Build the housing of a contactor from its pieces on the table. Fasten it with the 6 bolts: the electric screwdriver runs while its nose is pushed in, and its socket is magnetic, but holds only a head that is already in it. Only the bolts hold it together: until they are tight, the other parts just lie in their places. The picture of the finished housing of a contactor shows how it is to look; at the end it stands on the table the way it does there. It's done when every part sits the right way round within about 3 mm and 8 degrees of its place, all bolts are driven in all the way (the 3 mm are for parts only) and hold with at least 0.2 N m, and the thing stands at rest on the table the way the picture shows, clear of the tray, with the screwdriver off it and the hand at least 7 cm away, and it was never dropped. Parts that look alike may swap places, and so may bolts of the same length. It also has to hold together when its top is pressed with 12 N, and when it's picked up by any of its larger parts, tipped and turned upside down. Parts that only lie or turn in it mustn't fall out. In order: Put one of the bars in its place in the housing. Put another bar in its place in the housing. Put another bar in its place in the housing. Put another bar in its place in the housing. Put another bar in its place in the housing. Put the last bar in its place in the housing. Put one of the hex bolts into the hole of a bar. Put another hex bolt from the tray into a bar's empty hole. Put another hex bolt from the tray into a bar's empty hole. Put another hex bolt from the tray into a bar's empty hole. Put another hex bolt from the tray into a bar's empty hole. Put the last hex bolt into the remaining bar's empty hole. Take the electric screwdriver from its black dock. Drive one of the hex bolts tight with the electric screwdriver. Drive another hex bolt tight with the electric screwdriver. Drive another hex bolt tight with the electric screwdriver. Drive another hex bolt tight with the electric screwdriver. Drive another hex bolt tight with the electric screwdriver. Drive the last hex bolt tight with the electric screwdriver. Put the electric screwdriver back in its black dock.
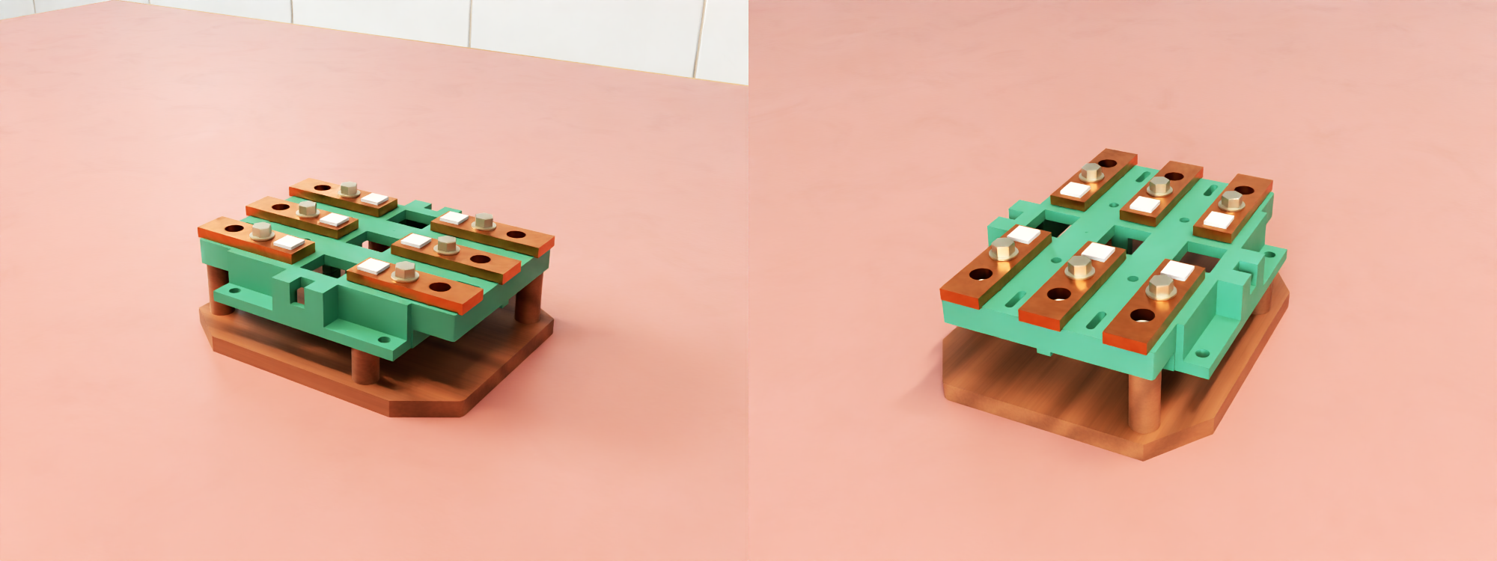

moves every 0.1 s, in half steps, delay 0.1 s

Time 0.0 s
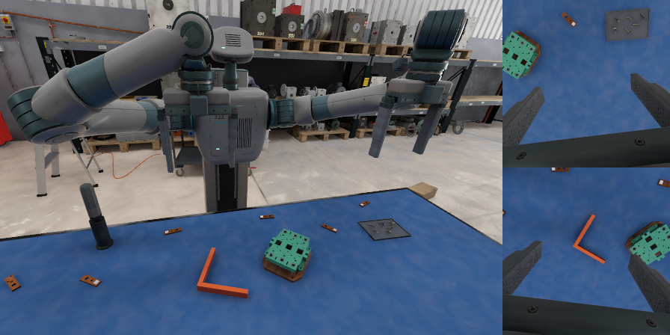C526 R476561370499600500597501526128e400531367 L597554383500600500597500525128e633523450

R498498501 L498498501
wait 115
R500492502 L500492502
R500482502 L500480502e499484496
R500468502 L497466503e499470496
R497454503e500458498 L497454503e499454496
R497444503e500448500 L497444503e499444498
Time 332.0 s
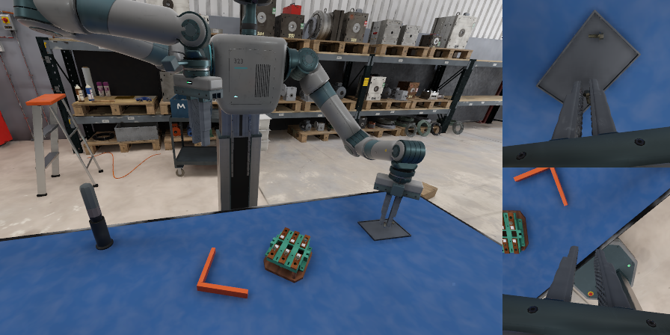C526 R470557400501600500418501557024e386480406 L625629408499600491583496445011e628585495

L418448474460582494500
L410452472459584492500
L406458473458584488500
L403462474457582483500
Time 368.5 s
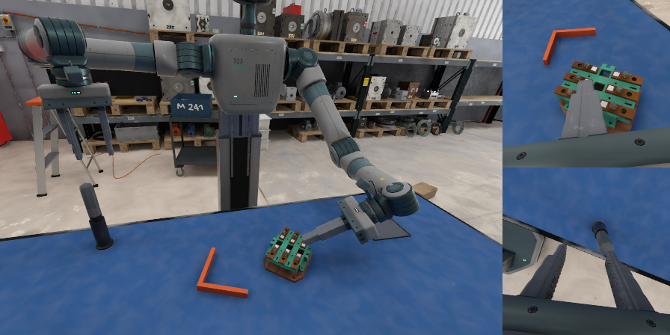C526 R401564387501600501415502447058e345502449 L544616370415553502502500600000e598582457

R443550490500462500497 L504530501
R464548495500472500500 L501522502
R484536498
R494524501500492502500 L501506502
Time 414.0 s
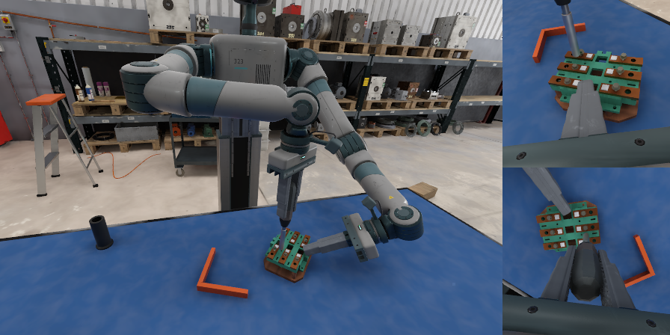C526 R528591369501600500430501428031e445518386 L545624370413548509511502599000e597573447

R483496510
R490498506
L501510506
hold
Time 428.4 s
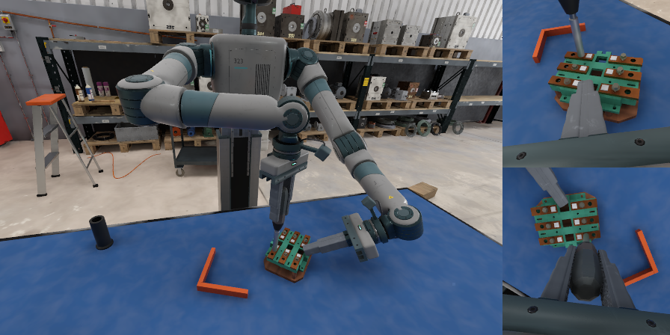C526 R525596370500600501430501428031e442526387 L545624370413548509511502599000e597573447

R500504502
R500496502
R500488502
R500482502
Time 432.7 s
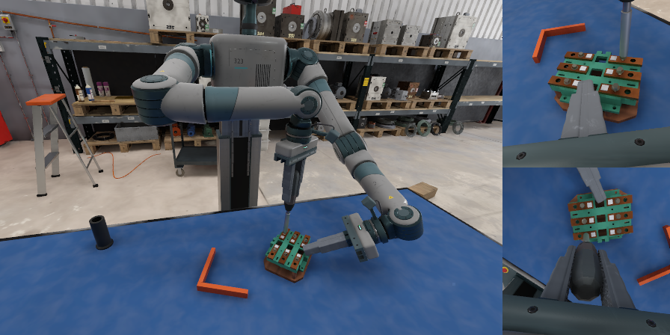C526 R534592387501600501431501428031e450525387 L545624370413548509511502599000e597573447

R500522502
hold
hold
hold
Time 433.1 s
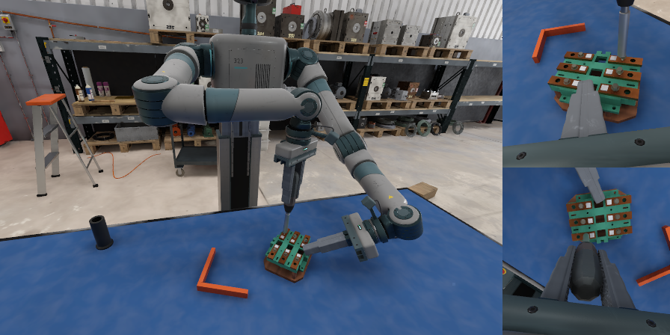C526 R534593387500600499430499428031e450526387 L545624370413548509511502599000e597573447

R499516506
hold
R501514502
hold
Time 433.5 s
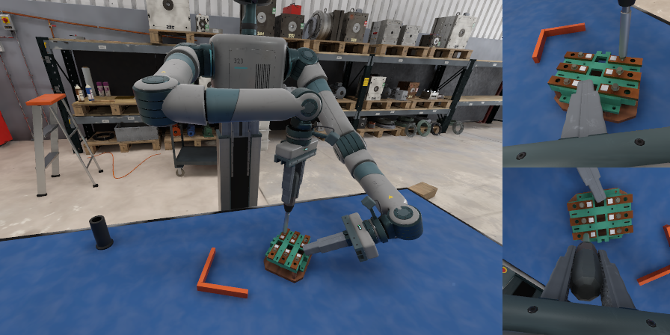C526 R534594387500600500430500428031e450526387 L545624370413548509511502599000e597573447

R498506501
R497508503 L501508504
R497512503
hold
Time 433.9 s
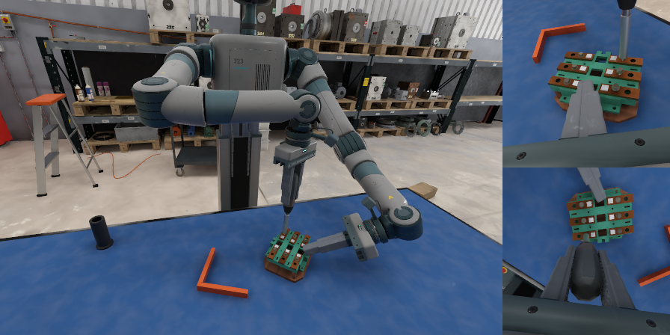C526 R534594387500600500431500428031e450527387 L545624370413548509511502599000e597573447

R500512502
hold
R500512502
L501510504
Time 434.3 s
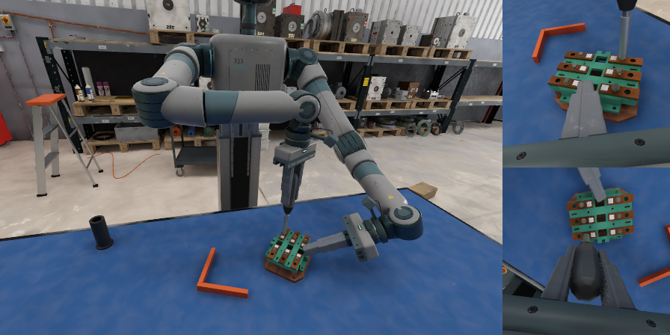C526 R534595387500600500431500428031e450527387 L545624370413548509511502599000e597573447

R498512501
R498514501
hold
hold
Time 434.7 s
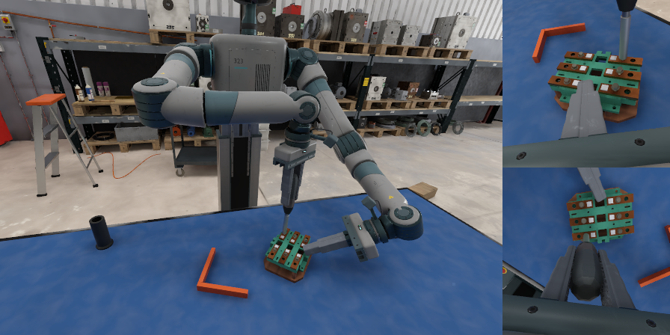C526 R534595387500600500431500428031e450527387 L545624370413548509511502599000e597573447

hold
hold
R500512502
hold
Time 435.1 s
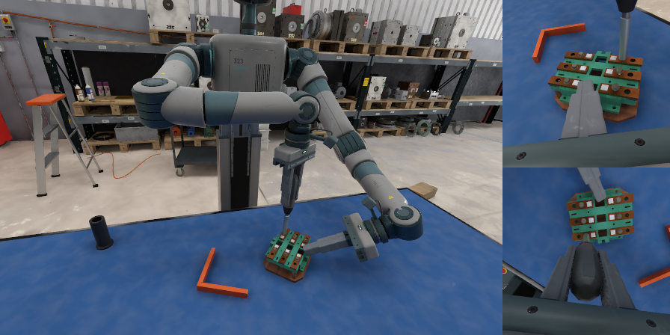C526 R534595387500600500431501428031e449527387 L545624370413548509511502599000e597573447

R500512502
hold
hold
hold
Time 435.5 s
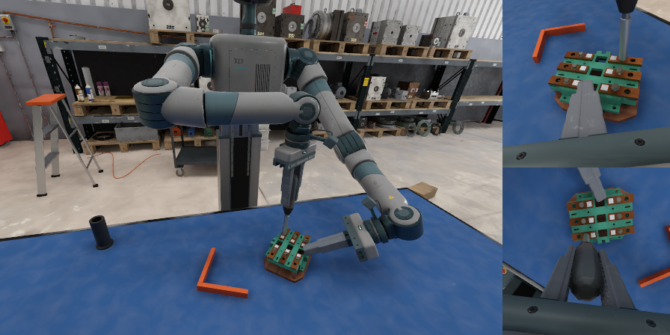C526 R534595387500600500431500428031e450527387 L545624370413548509511502599000e597573447

hold
hold
hold
hold
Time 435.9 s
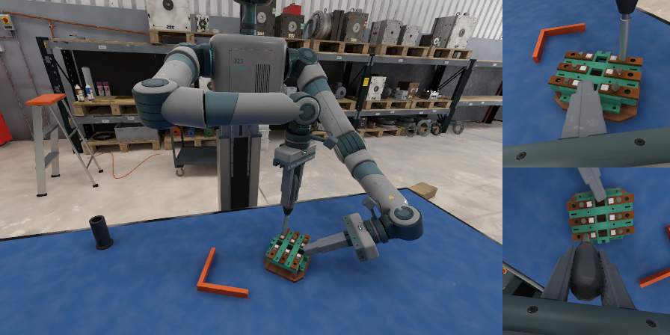C526 R534596387500600500431500428031e450527387 L545624370413548509511502599000e597573447

hold
hold
R500510502
hold
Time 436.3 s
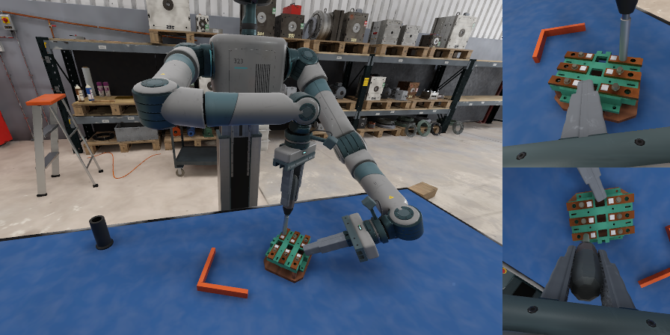C526 R534596387500600500431500428031e450527387 L545624370413548509511502599000e597573447

R500512502
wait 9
Re498534508
hold
hold
hold
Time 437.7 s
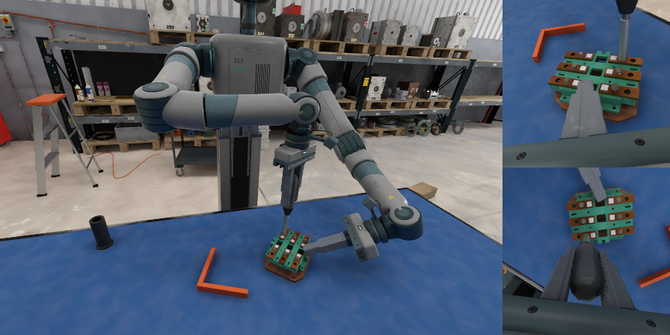C526 R534596387500600500431500428031e450530388 L545624370413548509511502599000e597573447

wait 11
R500510502
R500506502
R500500502
R500492502
R500486502
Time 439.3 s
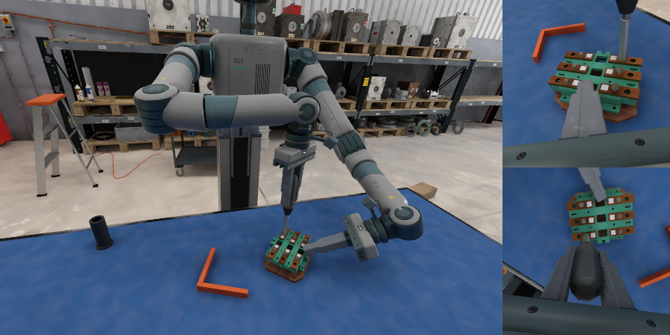C526 R534596387500600500431500428031e450530388 L545624370413548509511502599000e597573447

R499480504
R504476501 L499508506
R511470497
R523474489
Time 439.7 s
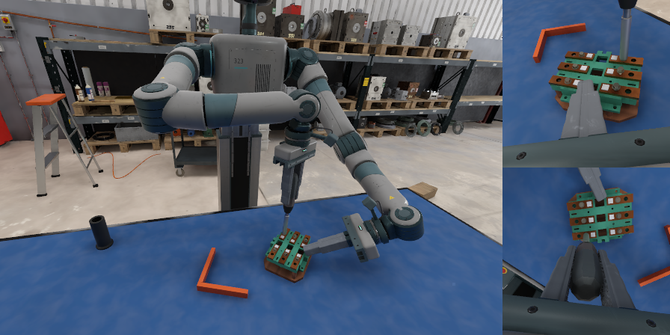C526 R534594387500600500431501428031e450529388 L545624369413548509511501599000e597573447

R533484481
R538492478
R533496481 L501510506
R524498487
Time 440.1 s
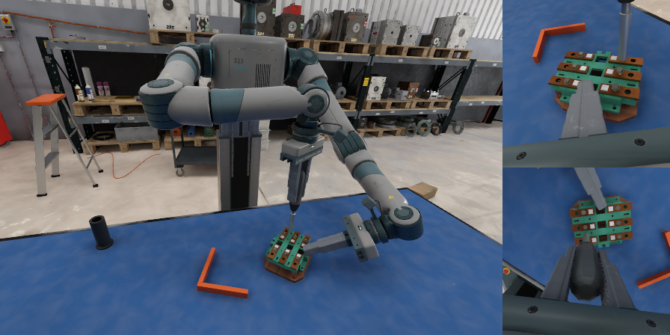C526 R539591385500600501431501428031e454527388 L545624370413548509511502599000e597573447

hold
R505498497 L499510506
hold
hold
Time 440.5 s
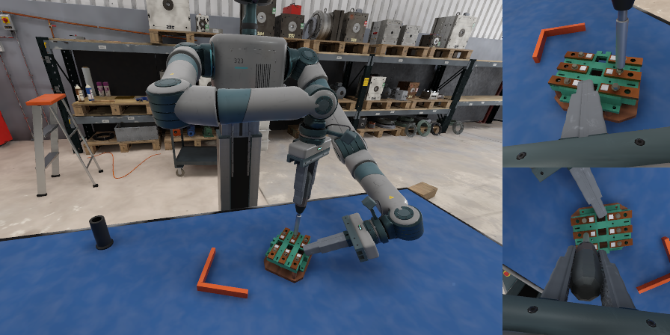C526 R542591383500600501431501428031e457527388 L545624370413548509511502599000e597573447

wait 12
L499508506
hold
hold
R498498501
R497504503
R497510503
